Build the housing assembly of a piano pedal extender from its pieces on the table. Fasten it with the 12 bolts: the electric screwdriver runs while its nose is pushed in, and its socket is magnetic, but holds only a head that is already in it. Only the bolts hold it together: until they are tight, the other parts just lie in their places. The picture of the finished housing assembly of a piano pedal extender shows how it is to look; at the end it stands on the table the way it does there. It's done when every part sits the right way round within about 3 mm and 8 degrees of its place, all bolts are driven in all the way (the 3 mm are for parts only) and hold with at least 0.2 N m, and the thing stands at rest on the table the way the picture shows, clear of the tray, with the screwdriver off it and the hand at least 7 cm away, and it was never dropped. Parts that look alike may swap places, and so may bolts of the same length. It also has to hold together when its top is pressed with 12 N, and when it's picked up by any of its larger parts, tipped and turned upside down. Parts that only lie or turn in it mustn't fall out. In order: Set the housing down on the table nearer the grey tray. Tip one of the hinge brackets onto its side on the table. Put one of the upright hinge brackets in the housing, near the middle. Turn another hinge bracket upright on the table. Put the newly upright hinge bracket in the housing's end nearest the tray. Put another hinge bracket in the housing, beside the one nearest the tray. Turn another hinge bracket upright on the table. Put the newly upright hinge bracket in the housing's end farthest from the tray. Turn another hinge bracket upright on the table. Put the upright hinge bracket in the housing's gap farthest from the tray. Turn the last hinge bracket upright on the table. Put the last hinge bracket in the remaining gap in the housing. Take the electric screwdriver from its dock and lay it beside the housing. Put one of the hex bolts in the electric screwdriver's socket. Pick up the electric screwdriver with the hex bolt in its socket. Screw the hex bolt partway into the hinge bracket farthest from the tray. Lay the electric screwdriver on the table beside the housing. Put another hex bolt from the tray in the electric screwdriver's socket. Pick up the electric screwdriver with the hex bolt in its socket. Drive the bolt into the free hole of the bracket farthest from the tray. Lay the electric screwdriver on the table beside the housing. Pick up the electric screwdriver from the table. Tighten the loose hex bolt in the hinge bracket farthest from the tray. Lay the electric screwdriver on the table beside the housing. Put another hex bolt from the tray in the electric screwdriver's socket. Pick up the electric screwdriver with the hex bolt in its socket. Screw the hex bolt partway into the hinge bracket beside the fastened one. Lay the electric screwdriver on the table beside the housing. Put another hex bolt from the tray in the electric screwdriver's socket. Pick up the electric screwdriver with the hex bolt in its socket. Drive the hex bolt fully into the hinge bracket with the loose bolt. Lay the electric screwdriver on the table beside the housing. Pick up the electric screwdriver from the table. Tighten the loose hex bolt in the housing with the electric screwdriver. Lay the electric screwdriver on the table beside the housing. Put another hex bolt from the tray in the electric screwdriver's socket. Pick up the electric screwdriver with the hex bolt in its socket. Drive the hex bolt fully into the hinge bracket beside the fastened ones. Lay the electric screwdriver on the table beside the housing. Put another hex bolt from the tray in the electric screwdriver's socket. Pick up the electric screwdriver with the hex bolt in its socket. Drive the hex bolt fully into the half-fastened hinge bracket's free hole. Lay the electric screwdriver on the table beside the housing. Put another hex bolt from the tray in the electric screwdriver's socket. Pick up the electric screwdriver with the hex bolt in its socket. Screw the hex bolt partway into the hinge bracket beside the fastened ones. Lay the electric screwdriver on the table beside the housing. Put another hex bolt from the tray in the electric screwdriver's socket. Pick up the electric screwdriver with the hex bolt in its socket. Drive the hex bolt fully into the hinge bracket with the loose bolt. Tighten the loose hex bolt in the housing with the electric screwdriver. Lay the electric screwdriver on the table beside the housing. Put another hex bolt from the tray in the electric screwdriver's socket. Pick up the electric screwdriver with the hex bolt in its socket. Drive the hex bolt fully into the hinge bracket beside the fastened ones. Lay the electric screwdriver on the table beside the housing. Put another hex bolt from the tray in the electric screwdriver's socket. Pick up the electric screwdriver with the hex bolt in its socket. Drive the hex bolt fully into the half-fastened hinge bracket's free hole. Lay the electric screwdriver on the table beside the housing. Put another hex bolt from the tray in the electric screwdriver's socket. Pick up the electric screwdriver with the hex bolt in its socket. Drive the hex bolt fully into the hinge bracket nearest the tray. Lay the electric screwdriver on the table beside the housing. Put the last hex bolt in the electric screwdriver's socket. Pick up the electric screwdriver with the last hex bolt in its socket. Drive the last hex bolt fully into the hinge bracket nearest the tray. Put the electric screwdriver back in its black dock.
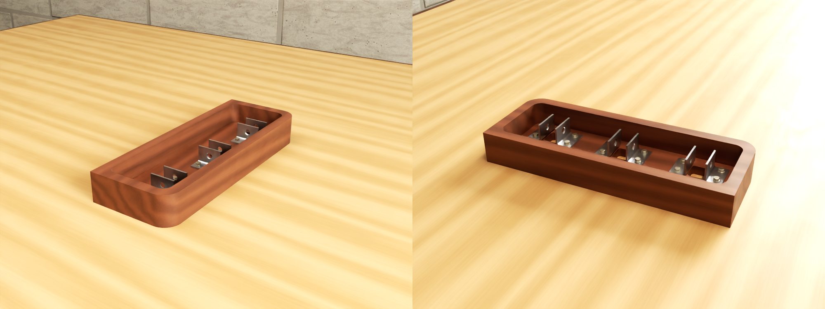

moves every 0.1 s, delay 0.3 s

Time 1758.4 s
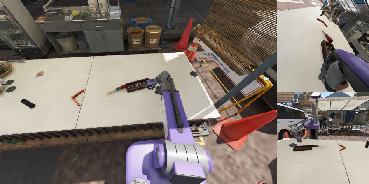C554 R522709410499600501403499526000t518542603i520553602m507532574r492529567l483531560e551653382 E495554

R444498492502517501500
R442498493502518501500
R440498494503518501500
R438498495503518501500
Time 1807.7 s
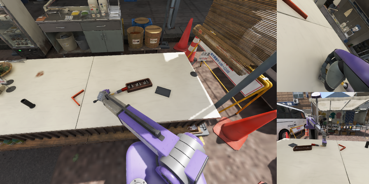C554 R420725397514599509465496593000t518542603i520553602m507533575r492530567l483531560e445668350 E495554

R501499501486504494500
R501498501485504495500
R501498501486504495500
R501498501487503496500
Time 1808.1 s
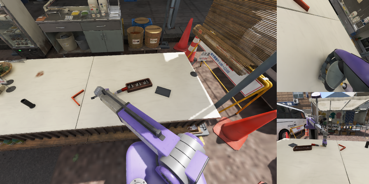C554 R421725396524597490469517594000t518542603i520553602m507533575r492530567l483531560e438664358 E495554

R501499500490502496500
R501499500493501498500
R501499500500500502500t500501499i500499499r500500499
R501499499509499508500t501500500i500501500r500500499l499500500
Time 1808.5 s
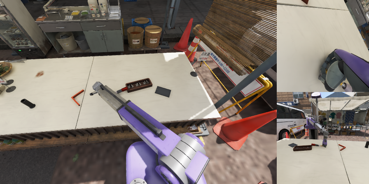C554 R421725396529592472475535590000t518542603i520553602m507533575r492530567l483531560e434661367 E495554

R501499498513499511500t500499500r499500500l500500499
R501498497511499512500r499500500l501500500
R501499498508499511500t499497500i499503501m500500502r500500502l501500502
R501499499507499510500t500494500i499507502m500501503r500500505l500500502
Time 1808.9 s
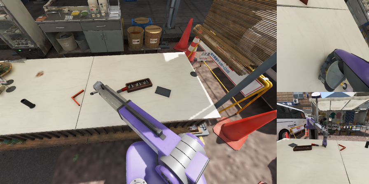C554 R421725396525594475473531591000t518542603i520553602m507533575r492530567l482531560e435661368 E495554

R501499499509498510500m500501503r500501507l500499506
R501499498512497511500t500496501m500501503r499501507l500501508
R501499497511497509500i499503501m500501503r499501506l500501508
R501499498506499505500i499502501m500501503l500502505
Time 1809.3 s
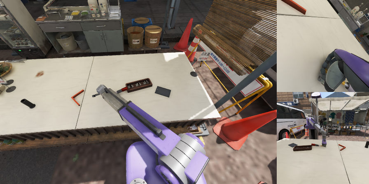C554 R420725396512598486469517594000t518538603i519557603m507533577r492530570l483531561e442663361 E495554

Rm500501503
Ri500500501m500501503l500501502
Ri500499500m500501503
Rm499501503
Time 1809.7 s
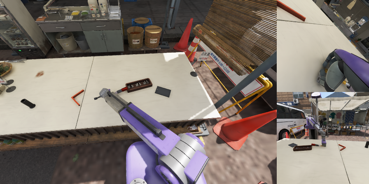C554 R420725396503600498465503594000t518535604i518561604m507535580r491531578l482531569e448665355 E495554

Rm499501503
hold
Rm500501502
Rm500500502
hold
Rm500500501
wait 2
R501499500500501501500
R500499500501503502500
R499500500501503502500
R499501500501502502500
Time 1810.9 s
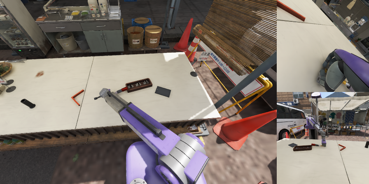C554 R420725396503600498466503594000t518535604i519561604m506536587r491531578l482532570e448665355 E495554

R500501500t500501499i500499499
Rt500504498i501497499m500500498r500500498l500500499
Rt500506497i501495498m500498496r501499496l501499497
Rt500506497i501494498m500498496l502499496
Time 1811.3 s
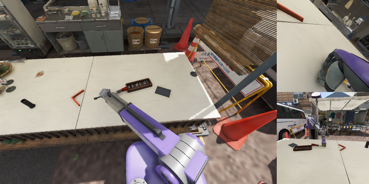C554 R419725396500600498468502595000t518535604i519560604m506536587r491531578l482532570e448666355 E495554

Rt500505498m500498496r500499496l502500496
Rt500504499i500497498m500498496r500499496l502500496
Rt500503500i500498499m500499496r500499496l501499496
R501500499t501503499i501497499m500499496r500499496l501499496
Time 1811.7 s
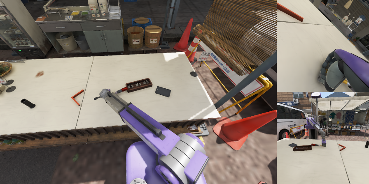C554 R419726396500600499469501595000t518540602i520556602m506535583r492530576l483531567e448666355 E495554

R500500499m500499496r500499496l500499496
Rt501504498i501496498m500499496r500499496
Rm501499496r500499496l500500498
Rt500505498m501499496r500499496
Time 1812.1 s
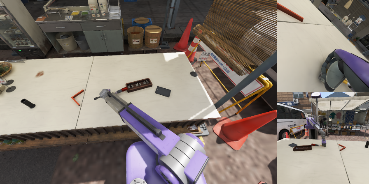C554 R419726396500600499469501595000t518542602i520554602m506533579r492529572l484530562e448666354 E495554

Rm500500496r500500496l500501499
Rm500500497l500501499
Ri500496498
Rm500501498r500500497
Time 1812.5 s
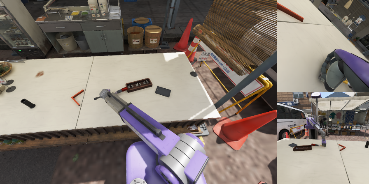C554 R419726396500600499469501595000t518543602i520554602m507532574r492528568l484530558e448667354 E495554

R500500500501501499500
R500499498506504497500t501503498i501497498
R499497497510507495500r500501498
R499497497509506496500t501503499i501498499
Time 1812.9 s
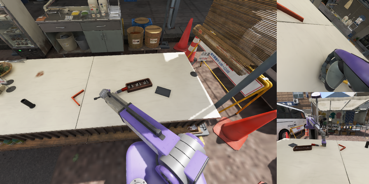C554 R419726396500600499469501595000t517543602i520554602m507532571r492528566l483531557e448667354 E495554

Rt500502499i500498499m500500501l500500501
Rm500500502l500500502
Rr499501500
Rm500500502l501500503
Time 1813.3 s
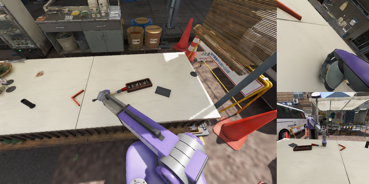C554 R419725396505600507475494597000t518543603i520554602m507533570r492529565l483531556e444668350 E495554

Rm500500502
Rm500500502
R502499500r500500499l501500502
R503499501r500500499
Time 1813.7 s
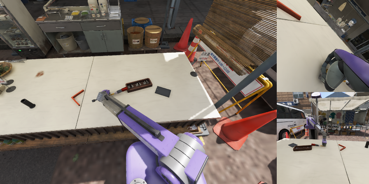C554 R419725396505599509475493597000t518543603i520554602m507533573r492529566l483531558e444668349 E495554

Rm500500501r500500499
R502499501500499500500
Rr500500499l500500502
R502499500500497500500
R502499500500494500500
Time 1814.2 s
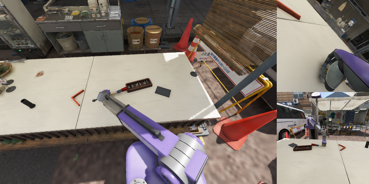C554 R419725396505600508475493597000t518543603i520554602m507532574r492529567l483531559e444668350 E495554

R502499500501492500500
R502499500502492500500
R502499500503494499500
R502499500503496499500
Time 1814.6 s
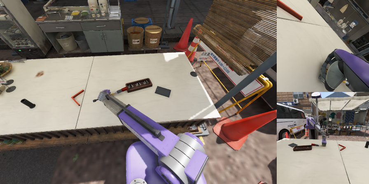C554 R420725397505599509470493595000t518543603i520554602m507532574r492529567l483531560e446668350 E495554

R501499499503498498500
R501499499503500497500
R501499500500501495500
R501500500494503492500
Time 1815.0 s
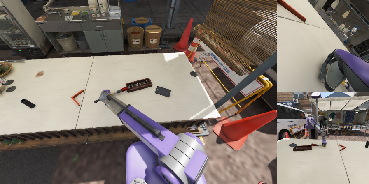C554 R420725397505599513463490592000t518543603i520554602m507532574r492529567l483531560e448669350 E495554

R501499501489504491500
R500499501487504491500
R501499501486503492500
R501499501486503493500
